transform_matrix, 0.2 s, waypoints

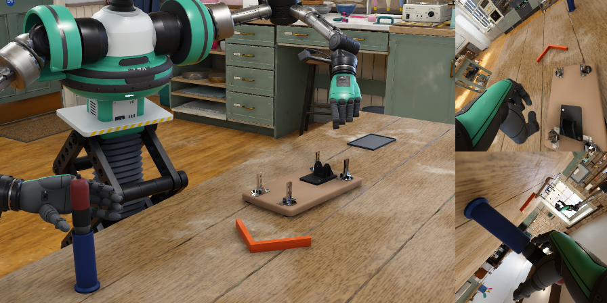R 614 -388 148, 96 26 -9, -27 95 -13, 96, tips 16 -12 123, 21 105 125, 4 106 125, -12 107 122, -27 101 104. L 541 322 168, 0 0 -100, -69 72 0, 5, tips 17 -33 106, 18 -61 108, 6 -44 74, -10 -40 66, -22 -39 60. Base. Camera 1553 -808 594, -75 58 -31, 61 79 -1
right matrix: -0.047 -0.268 0.962 0.614 -0.152 0.954 0.258 -0.388 -0.987 -0.134 -0.085 0.148; gripper: 0.096; thumb: 0.016 -0.012 0.123; index: 0.021 0.105 0.125; middle: 0.004 0.106 0.125; ring: -0.012 0.107 0.122; little: -0.027 0.101 0.104
left matrix: -0.723 -0.691 0.003 0.541 -0.691 0.723 0.004 0.322 -0.005 0.001 -1.000 0.168; gripper: 0.005; thumb: 0.017 -0.033 0.106; index: 0.018 -0.061 0.108; middle: 0.006 -0.044 0.074; ring: -0.010 -0.040 0.066; little: -0.022 -0.039 0.060
base: 0.000 0.000 0.000

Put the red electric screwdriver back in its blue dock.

right matrix: -0.044 -0.270 0.962 0.582 -0.152 0.953 0.261 -0.396 -0.987 -0.135 -0.083 0.149; index: 0.021 0.105 0.124; ring: -0.012 0.106 0.122; little: -0.028 0.104 0.102
left matrix: -0.724 -0.690 0.003 0.541 -0.690 0.724 0.004 0.322 -0.005 0.001 -1.000 0.168; gripper: 0.004; thumb: 0.017 -0.032 0.106; middle: 0.007 -0.044 0.073
